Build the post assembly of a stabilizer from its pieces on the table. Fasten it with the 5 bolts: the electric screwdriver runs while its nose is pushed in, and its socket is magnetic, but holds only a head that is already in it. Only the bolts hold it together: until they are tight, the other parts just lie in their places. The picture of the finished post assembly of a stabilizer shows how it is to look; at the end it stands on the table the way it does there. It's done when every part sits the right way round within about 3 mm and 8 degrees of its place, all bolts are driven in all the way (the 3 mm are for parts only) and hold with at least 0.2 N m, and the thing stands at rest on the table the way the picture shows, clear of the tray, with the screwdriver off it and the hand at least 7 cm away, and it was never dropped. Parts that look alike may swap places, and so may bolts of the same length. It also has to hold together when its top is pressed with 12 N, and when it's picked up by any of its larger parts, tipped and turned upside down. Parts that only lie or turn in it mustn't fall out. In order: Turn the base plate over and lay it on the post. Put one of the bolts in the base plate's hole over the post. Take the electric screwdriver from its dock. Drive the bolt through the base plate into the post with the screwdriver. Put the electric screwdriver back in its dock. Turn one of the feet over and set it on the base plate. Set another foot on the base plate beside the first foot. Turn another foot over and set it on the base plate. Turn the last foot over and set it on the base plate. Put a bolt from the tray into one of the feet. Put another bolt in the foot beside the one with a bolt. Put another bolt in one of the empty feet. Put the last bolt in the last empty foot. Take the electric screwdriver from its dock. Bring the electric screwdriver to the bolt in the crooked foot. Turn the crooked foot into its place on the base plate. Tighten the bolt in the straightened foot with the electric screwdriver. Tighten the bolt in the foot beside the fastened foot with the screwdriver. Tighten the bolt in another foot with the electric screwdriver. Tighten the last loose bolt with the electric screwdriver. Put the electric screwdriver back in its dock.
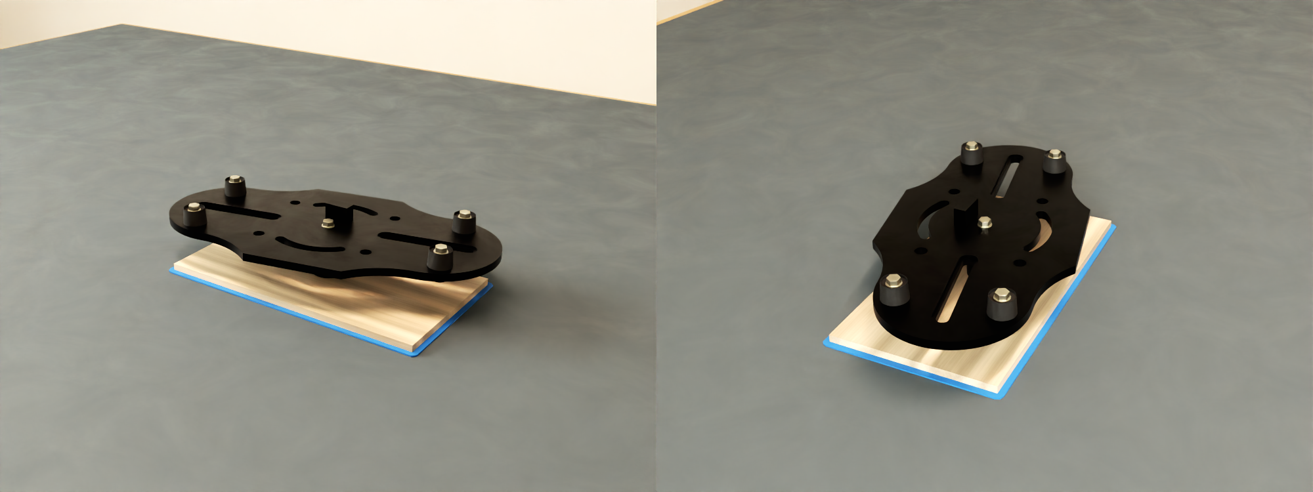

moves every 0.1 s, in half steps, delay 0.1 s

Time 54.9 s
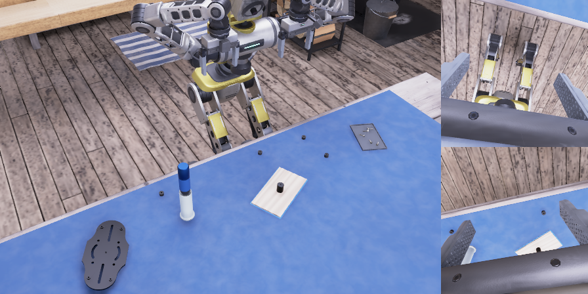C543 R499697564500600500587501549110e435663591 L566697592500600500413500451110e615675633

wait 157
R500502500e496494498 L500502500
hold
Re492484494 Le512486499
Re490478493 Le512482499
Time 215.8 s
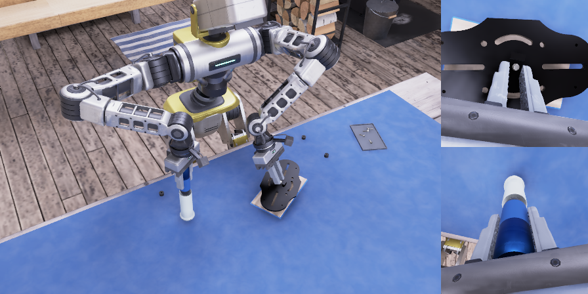C543 R472734466500600499449500414034e402671483 L548759491538588471443497418015e574661530

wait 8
R502498501
R502486501
R502468501
R501442498500500500500
R501422498
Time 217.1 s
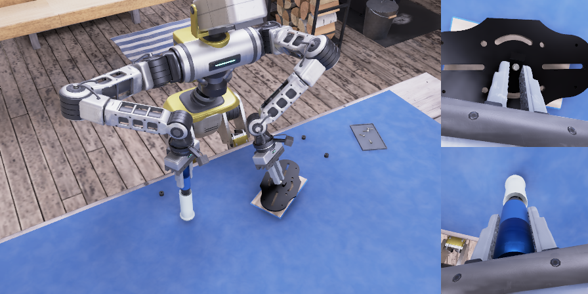C543 R472730467501600500449501414034e402669483 L548759491538588471444497418015e575661530

R501412498e503468506
R499410497
R499420497
R502434501
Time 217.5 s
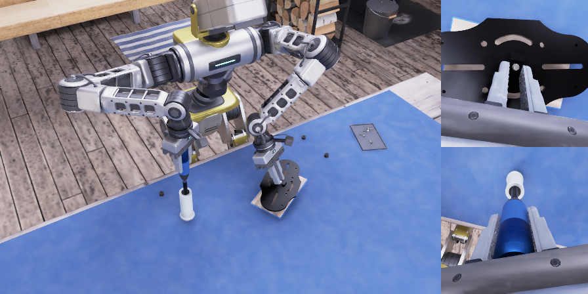C543 R472712466501600500449501414034e403663484 L548759491538588471444497418015e574661530

R502452501
R500466500
R500482500
hold
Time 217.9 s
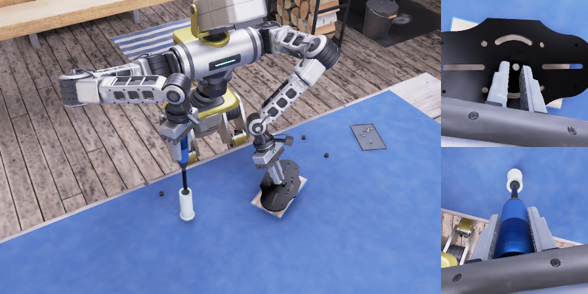C543 R472703466500600500449500414034e404661484 L548759491538588471444497418015e574661530

hold
hold
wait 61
R504500502 L500496500
R525502509500506500500 L500478500e516500509
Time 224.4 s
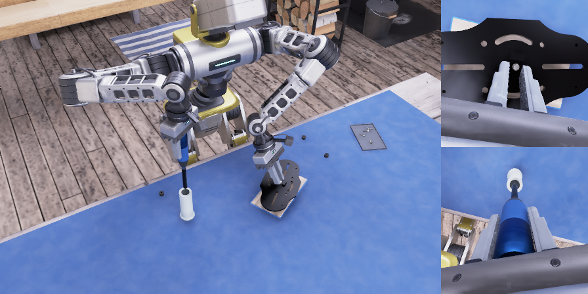C543 R472703466500600500449500414034e404661484 L548759491538588471443497418015e574661530

R550506516500510500500 L504460502500498500500e532496517
R575512525499514502500 L520454513502492501500
R588516530500518500500e575462475 L538458527503482504500
R595518534500520500500 L558470548503472506500
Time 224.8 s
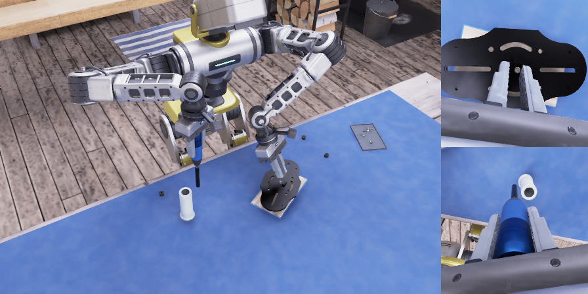C543 R487705471500600500441500420034e416655480 L552750494538589474449497414015e582658535

R597518535500520500500 L576484566505462507500
R599518536500520500500 L583490573506456510500e577502567
R597516535501522498500 L582492572506456510500e585518578
R597514535499522497500 L581492574504456509500e587534591
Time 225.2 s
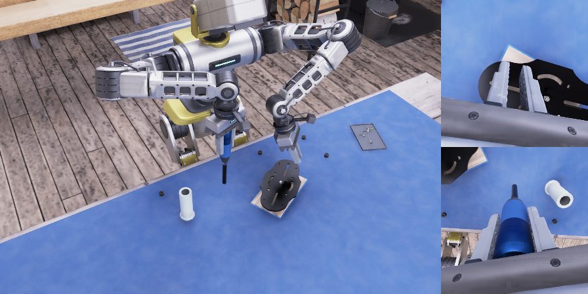C543 R507710478499600501429500430034e436650476 L569747508537592489477498403015e598658549

R597514535499520497500e599482502 L581492576504456509500
R597516535500520500500 L584490575503456511500e573536613
R596518532500520500500 L585490574501456510500
R595518534500520500500 L587494575500456509500e548548629
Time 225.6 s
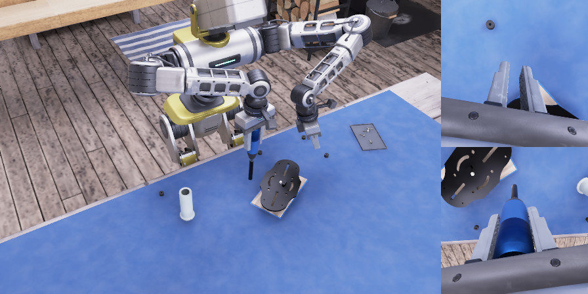C543 R528714486499600500419500441034e458647477 L587745524531595502509499400015e614665573

R591514534499518497500 L584492571501458507500
R579514530499516497500 L576494566501462507500
R566514525500514500500 L563494555499466506500
R542516516500510500500 L545496538500476504500
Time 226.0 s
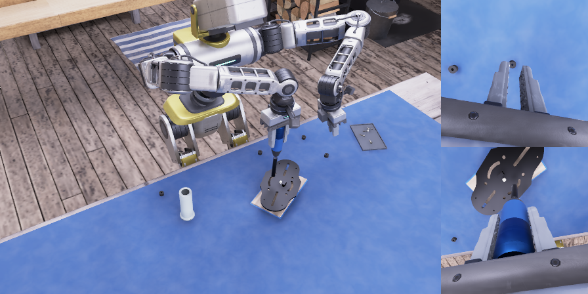C543 R547718493500600501412500452034e475650481 L604744539523597509539500408015e618673597

R522516510 L530496525499484502500
R506510501 L516498513
R500502500500502500500 L504498505500498500500
R500498500 L500500500
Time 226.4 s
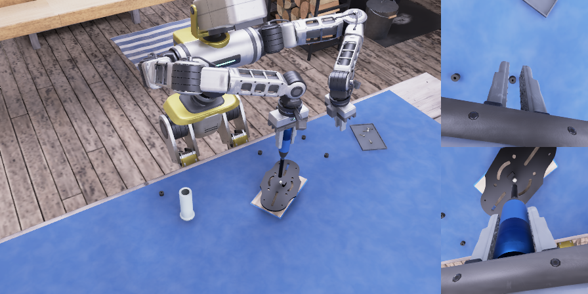C543 R548720493500600500411500454034e478651482 L607744542522597510543500410015e618674603

R500498500500500500500
hold
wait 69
R501502489
R504508480
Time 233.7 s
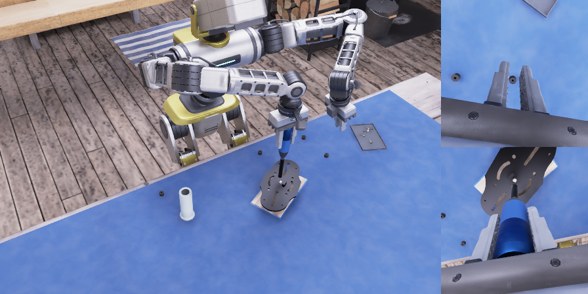C543 R548720493500600501411500454034e478651482 L607744542522597511543500410015e618674602

R502510483
R501510494
R500506500
R499504502500504500500
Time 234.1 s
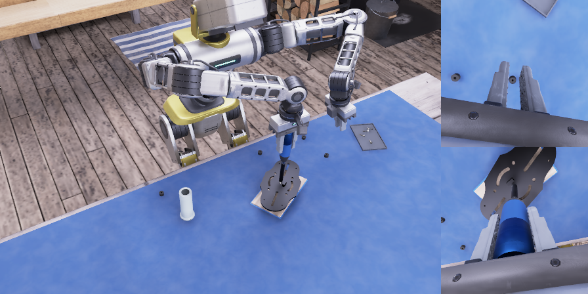C543 R549722490500600500411500454034e479653481 L607744542522597511543500410015e618674602

R499502502500528500500
R500500500500556500500
R500500500500572500500
R500500500500576500500
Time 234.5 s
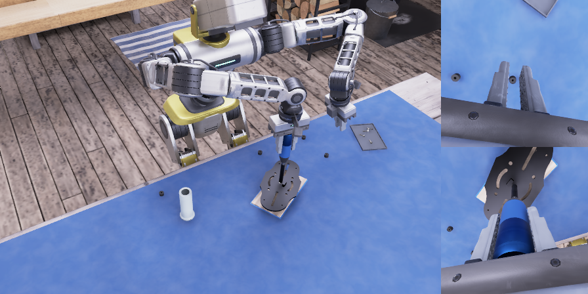C543 R549723490500600501402501480034e479651482 L607744542522597511543500410015e618674602

R499498502500576500500e503476515
R499496502499574502500
R500498500499574502500
R498498499500568500500
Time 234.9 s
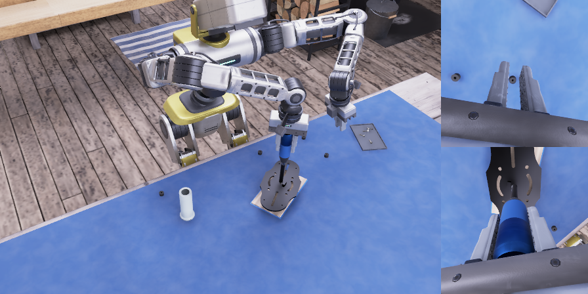C543 R549723491500600500406500534034e480647485 L607744542522597510543500410015e618674602

R498498499500520500500
R500498500499462502500
R500500500499432502500
R500500500500424500500
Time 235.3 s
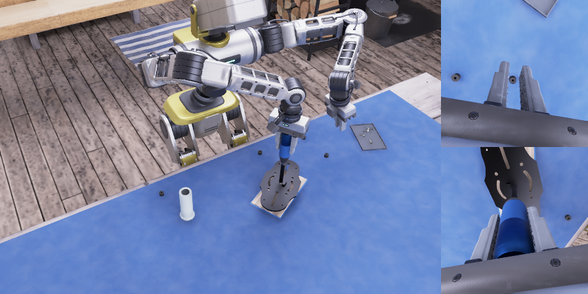C543 R549723491500600500404500529034e480648484 L607744542522597511543500410015e618674602

R498500499500424500500
R500498500500424500500
R500498500500426500500
R500498500500428500500
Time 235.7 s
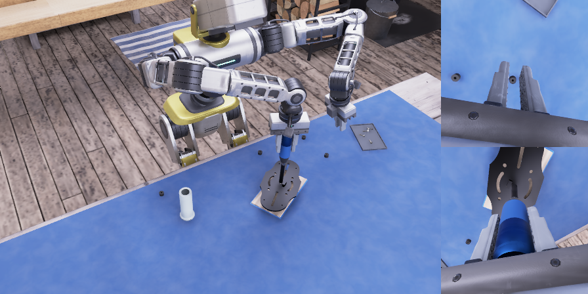C543 R549723491500600500402501480034e479652482 L607744542522597511543500410015e618674602

R502498501500452500500
R502496501
hold
R502498501500500500500
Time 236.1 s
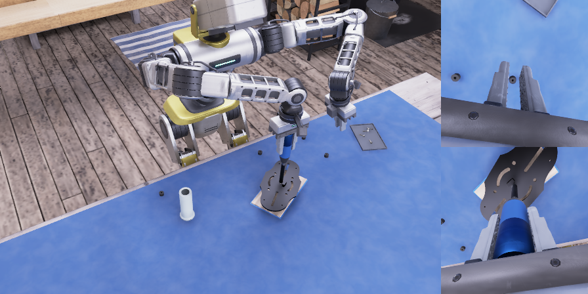C543 R549723491500600501411500454034e479653481 L607744542522597511543500410015e618674602

R502500501
R502502501
hold
hold
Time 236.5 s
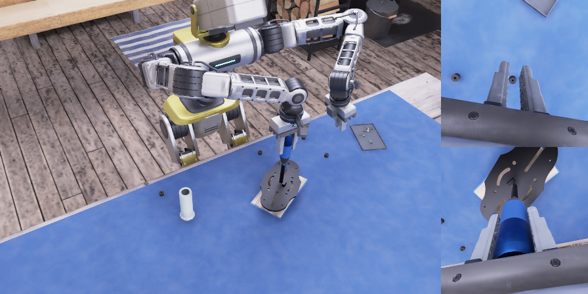C543 R549723491500600500411500454034e479654481 L607744542522597511543500410015e618674602

R500500500
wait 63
R500502500
R499504502
R501506503
R501508503
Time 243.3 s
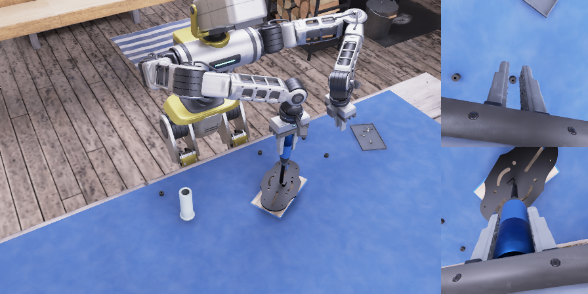C543 R549724491500600500411500454034e479654481 L607744542522597510543500410015e618674602

R500508500
R500508500
R500508500
R500508500
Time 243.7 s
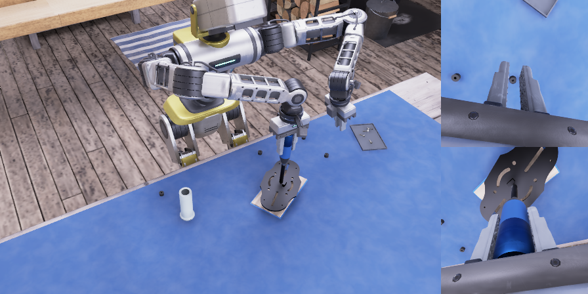C543 R549724491500600500411500454034e480654481 L607744542522597510543500410015e618674602

hold
R500508500
hold
hold
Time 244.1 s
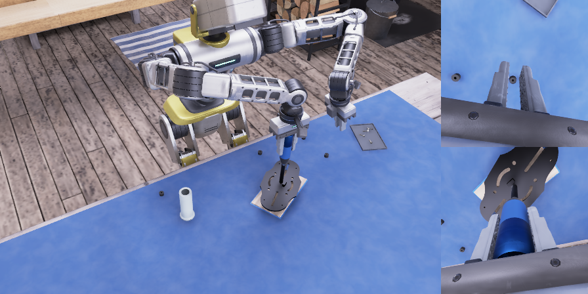C543 R549724491500600500411500454034e480654481 L607744542522597510543500410015e618674602

hold
hold
hold
R500508500
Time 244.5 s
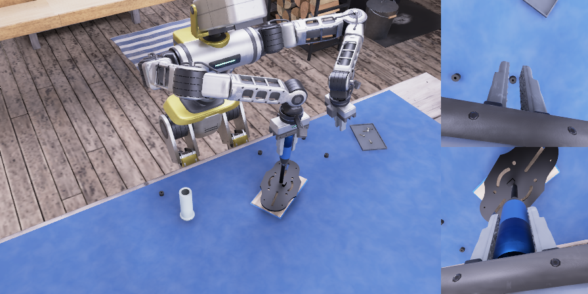C543 R549724491500600500411500454034e480654481 L607744542522597510543500410015e618674602

hold
R500508500
hold
hold
